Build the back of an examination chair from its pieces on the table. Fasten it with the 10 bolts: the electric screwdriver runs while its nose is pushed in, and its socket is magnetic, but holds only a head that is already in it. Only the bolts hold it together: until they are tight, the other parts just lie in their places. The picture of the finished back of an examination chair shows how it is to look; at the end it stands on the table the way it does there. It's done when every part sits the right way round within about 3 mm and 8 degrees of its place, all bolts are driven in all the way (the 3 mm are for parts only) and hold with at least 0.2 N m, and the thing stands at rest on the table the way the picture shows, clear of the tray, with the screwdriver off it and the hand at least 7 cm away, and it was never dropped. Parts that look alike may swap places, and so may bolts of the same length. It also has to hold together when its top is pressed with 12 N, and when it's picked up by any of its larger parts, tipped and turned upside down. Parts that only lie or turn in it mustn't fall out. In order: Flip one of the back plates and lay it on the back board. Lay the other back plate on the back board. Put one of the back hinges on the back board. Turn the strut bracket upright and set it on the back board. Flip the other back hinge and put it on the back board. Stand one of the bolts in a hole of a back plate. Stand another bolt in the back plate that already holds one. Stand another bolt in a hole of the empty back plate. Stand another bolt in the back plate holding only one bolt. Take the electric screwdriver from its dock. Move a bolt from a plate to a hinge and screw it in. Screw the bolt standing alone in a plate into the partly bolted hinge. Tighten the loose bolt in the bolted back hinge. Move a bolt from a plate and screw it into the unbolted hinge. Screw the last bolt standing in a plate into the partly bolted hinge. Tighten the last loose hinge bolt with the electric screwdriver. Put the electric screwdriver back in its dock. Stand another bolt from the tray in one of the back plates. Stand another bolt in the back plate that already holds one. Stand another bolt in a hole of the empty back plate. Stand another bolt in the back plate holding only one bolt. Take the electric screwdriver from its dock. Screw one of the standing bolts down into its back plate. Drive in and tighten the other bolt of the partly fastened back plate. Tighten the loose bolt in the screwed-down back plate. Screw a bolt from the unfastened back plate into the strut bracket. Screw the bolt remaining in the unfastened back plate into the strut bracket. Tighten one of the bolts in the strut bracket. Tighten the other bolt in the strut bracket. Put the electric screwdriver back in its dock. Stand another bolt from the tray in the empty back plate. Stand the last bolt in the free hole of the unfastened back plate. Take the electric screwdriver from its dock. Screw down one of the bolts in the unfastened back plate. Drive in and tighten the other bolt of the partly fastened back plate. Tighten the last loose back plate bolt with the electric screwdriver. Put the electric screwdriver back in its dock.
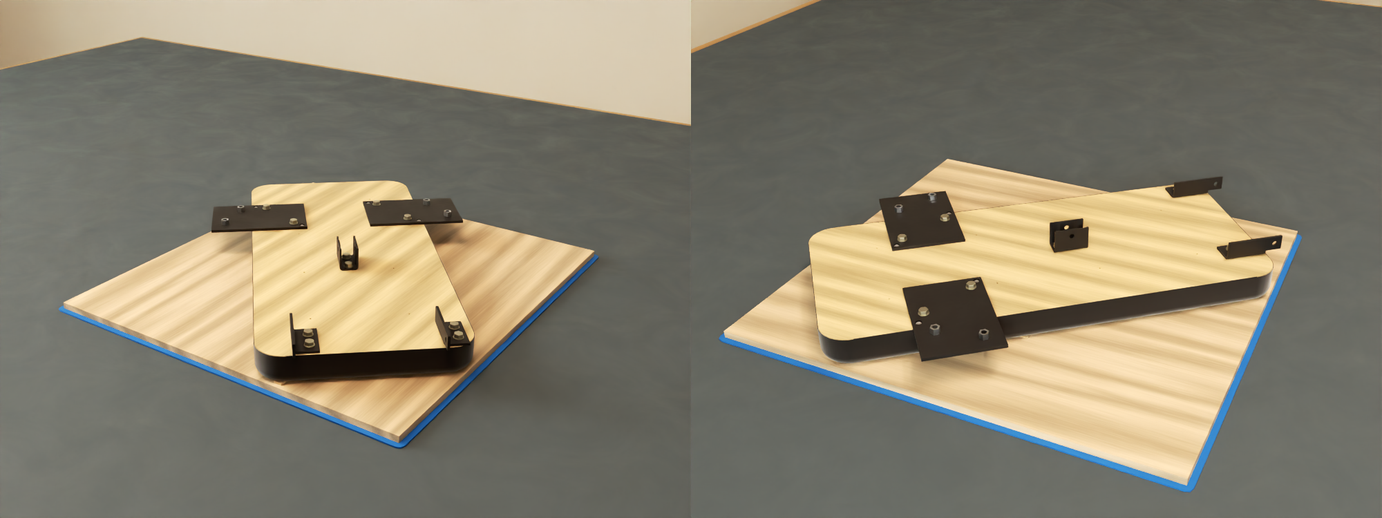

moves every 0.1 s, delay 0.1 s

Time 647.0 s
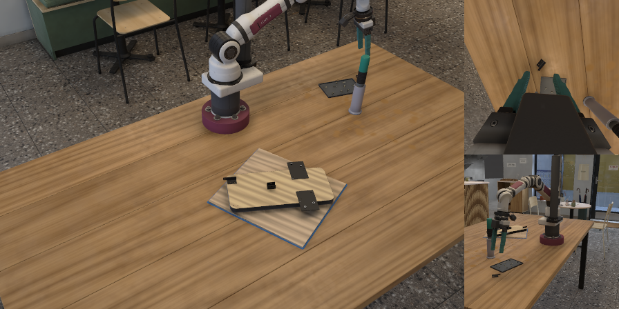C541 R626728669519598508530502405050

R498497500504482501500
R498497499504482500500
R498497500505482499500
R499497500505483498500
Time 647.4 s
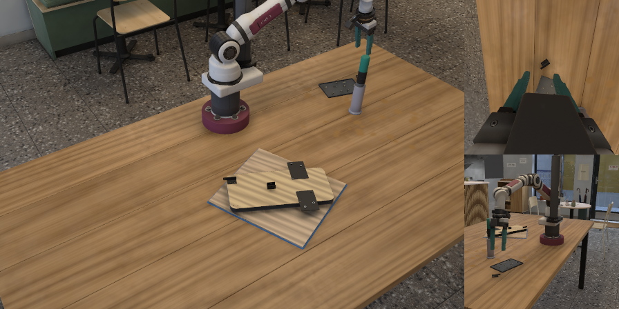C541 R625727669515597517552507415050

R500498500505483497500
R501501500505482496500
R501503500505483495500
R502506499506484494500
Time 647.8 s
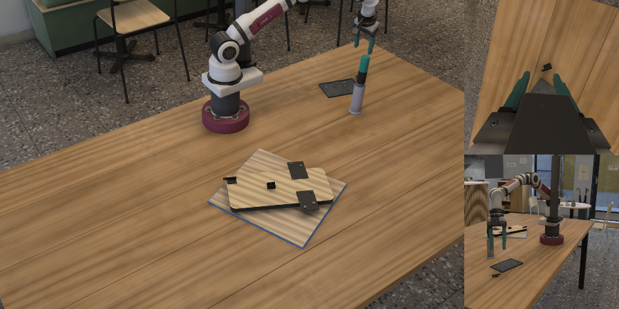C541 R626727669513594530575510435050

R503510498506484494500
R504515499505484493500
R506520499505485491500
R505525499504488491500
